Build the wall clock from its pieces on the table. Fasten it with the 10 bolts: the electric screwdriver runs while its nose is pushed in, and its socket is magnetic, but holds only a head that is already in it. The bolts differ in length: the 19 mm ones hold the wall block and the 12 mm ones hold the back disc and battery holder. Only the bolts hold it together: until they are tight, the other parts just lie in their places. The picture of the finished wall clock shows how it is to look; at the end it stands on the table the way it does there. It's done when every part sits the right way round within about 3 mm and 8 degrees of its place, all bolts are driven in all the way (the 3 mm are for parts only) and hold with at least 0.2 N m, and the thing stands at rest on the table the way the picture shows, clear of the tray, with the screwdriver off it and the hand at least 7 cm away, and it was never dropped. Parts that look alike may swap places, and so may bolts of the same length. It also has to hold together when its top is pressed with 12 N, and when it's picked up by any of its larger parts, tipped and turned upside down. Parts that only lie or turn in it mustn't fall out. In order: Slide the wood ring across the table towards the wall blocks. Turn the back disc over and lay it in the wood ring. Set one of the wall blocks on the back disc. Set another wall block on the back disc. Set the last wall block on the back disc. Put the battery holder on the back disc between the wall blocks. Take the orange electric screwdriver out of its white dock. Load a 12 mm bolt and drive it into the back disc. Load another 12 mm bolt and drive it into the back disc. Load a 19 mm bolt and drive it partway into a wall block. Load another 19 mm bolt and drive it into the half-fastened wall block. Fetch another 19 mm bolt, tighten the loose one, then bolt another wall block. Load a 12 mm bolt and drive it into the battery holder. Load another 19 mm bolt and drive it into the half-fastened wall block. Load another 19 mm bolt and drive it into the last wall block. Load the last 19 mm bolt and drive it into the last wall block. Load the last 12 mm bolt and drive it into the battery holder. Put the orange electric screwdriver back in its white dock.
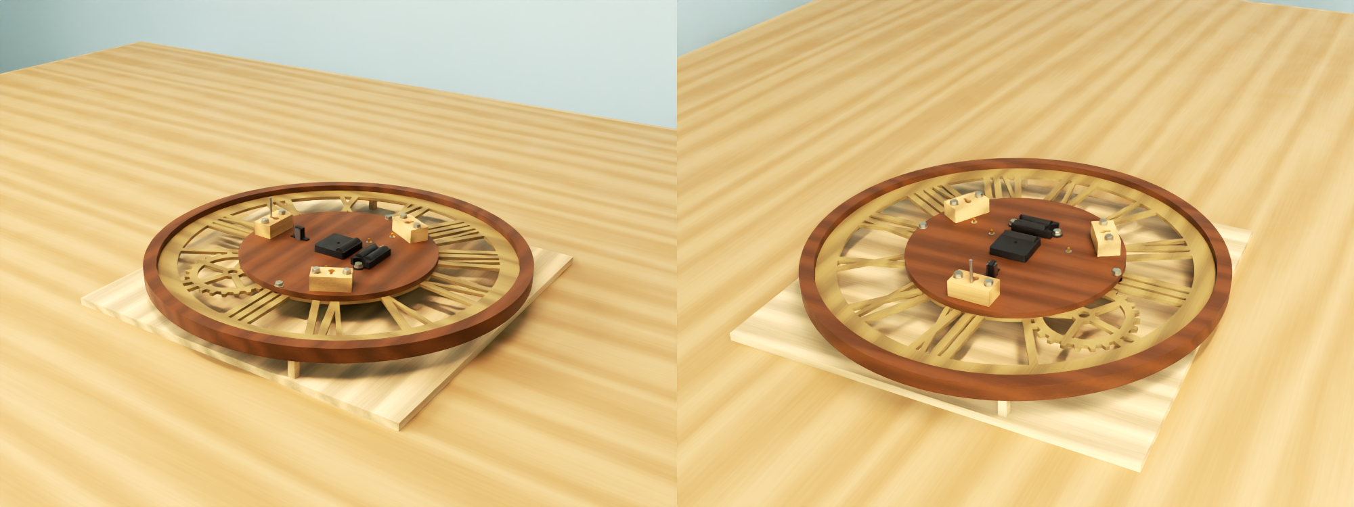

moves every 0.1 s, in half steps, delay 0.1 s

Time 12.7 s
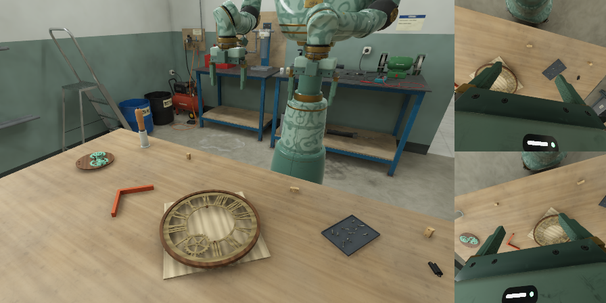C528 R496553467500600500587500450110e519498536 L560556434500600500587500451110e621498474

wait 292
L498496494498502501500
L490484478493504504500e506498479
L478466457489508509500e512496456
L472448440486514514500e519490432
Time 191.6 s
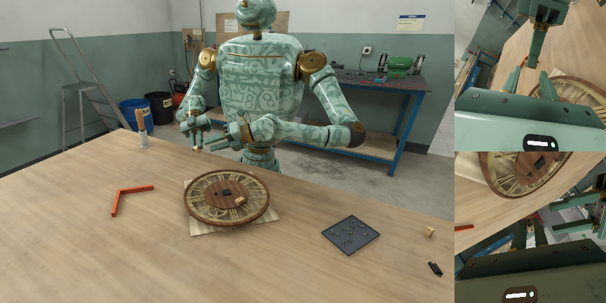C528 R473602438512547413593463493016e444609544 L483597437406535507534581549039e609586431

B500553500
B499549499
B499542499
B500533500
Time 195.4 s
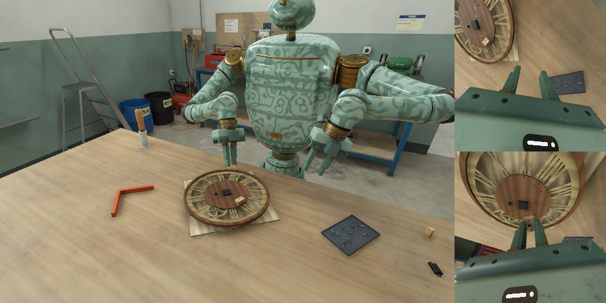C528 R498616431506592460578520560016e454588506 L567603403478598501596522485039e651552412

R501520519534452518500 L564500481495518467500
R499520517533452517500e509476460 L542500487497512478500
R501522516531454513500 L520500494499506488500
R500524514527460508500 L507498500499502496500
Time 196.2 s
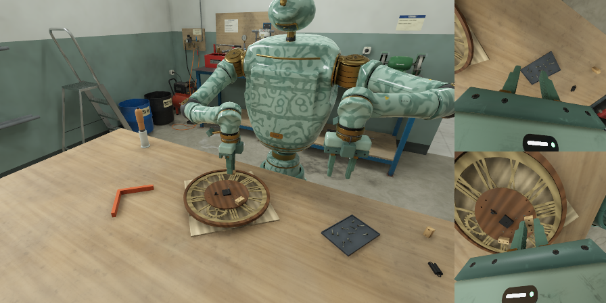C528 R499625437501600499531500595016e457583496 L579603399499600500596501472039e651550412

R502506499
hold
hold
hold
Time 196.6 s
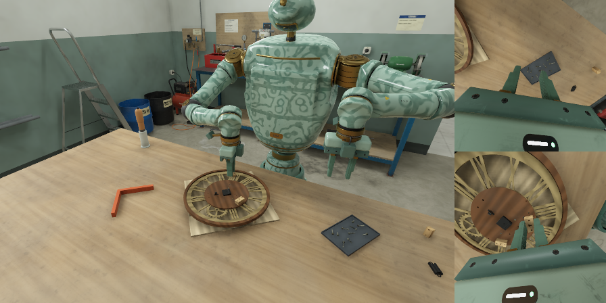C528 R499627436501600500529500596016e458584496 L579603399499600500596501472039e651550412

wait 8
R501502502
R501506502
R501512502
R502520499
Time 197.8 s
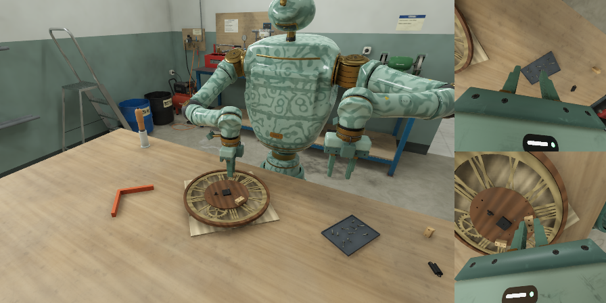C528 R499628437501600500530500596016e458584496 L579603399499600500596501472039e651550412

R502524499e514522507
R500524500
R500522500
R500516500
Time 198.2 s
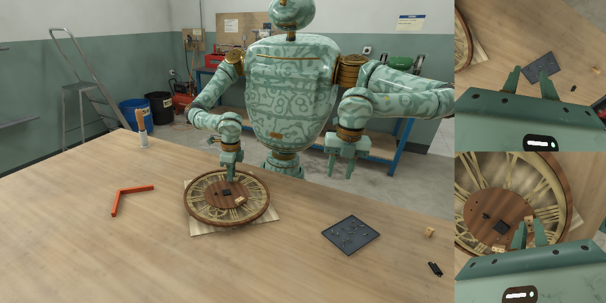C528 R499634436501600500529500596016e461589498 L579603399499600500596501472039e651550412

R502510499
R500506500
hold
R500506500500502500500
hold
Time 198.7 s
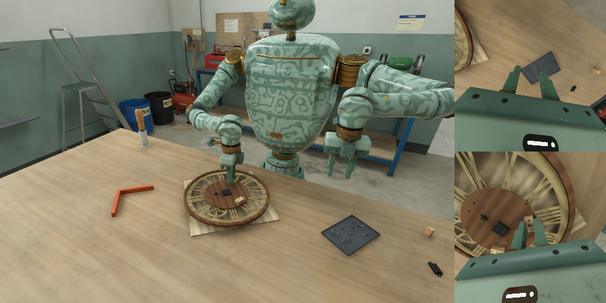C528 R499635436501600500530500595016e461589498 L579603399499600500596501472039e651550412

hold
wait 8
R500506500500500500514
R500506500500500500507
hold
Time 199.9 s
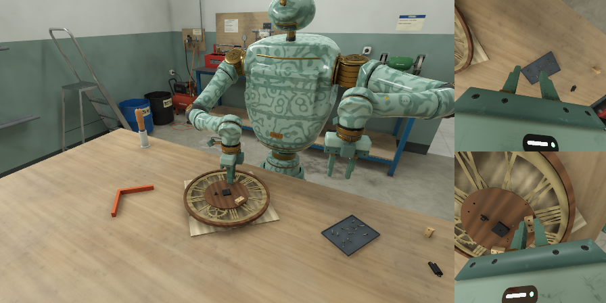C528 R499636436501600501530499595030e461589498 L579603399499600500596501472039e651550412

R499496503
R498490504
R497484502
R497476499
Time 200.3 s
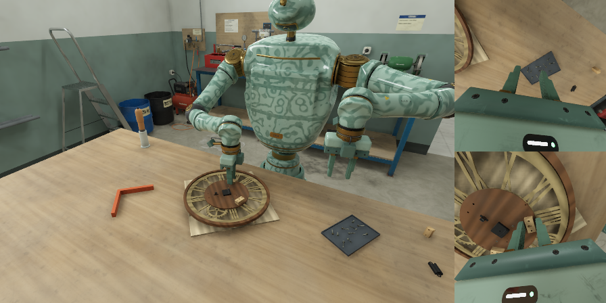C528 R499635436501600500530499595023e460588498 L579603399499600500596501472039e651550412

R500466500
R500458500
R499462503
R501472502
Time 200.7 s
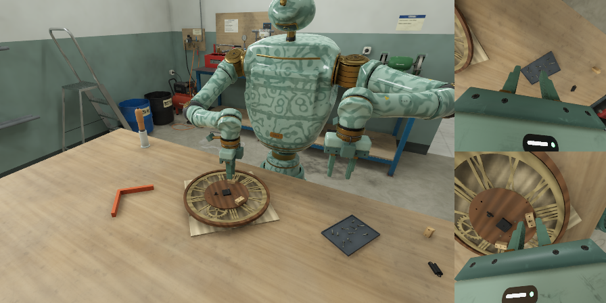C528 R498628436501600500530500595023e458585496 L579603399499600500596501472039e651550412

R500482500
hold
hold
hold
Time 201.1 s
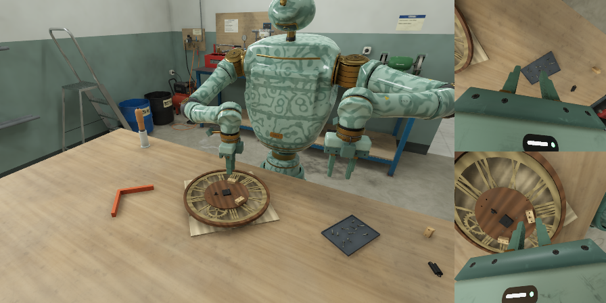C528 R498624436501600500530499595023e457582495 L579603399499600500596501472039e651550412

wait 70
L501500502500500500523
L509502499500504500500
L521506496500510500500
L542510487500522500500
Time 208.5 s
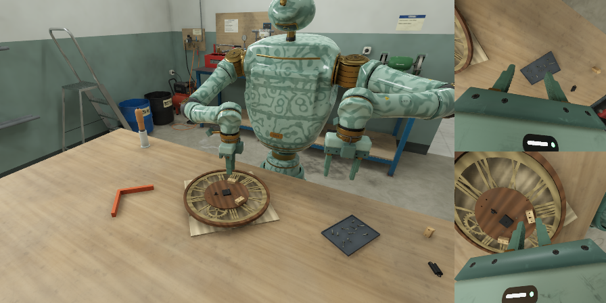C528 R498624436501600500530499595023e457582495 L580604399499600500595500470062e653550413

L560516479500530500500
L576522473500538500500
L585524472500544500500
L590524469500546500500
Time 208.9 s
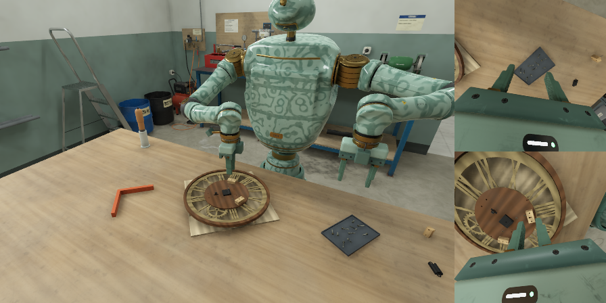C528 R498624436501600500530499595023e457582495 L594608394499600500585501448062e664550421

L591524471499546498500
L591524471497546499500
L591524471498546501500
L591522471500546500500
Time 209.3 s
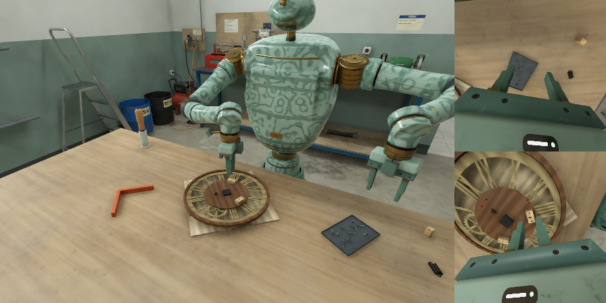C528 R498624436501600500530499595023e457582495 L611613388500600500566500425062e671548429

L591522471499546498500
L589524472499546498500
L584526475500546500500
L569528478500540500500
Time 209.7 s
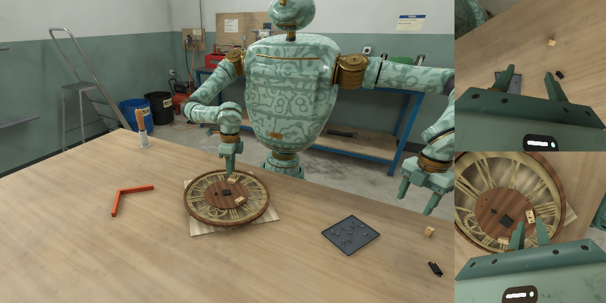C528 R498624436501600500530499595023e457582495 L634619381500600501532501405062e677544436

L554528483497534499500
L532528491499524498500
L514524496499512498500
L503520498
